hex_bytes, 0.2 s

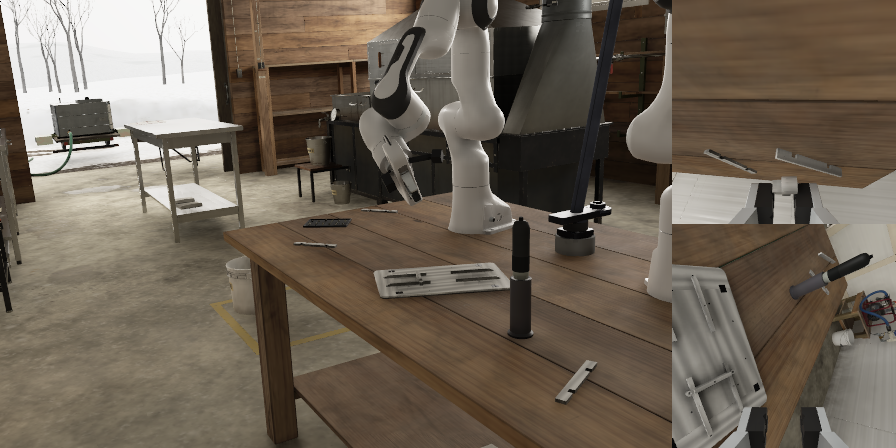R 167 307 1499, 30 58 -76, -27 -71 -65, 22. L 628 430 915, -49 87 -10, 36 10 -93, 13. Camera 523, -2 24 97, 100 6 0

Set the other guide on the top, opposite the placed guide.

7FF800807800800800B9C6506868118CE88B847FFF
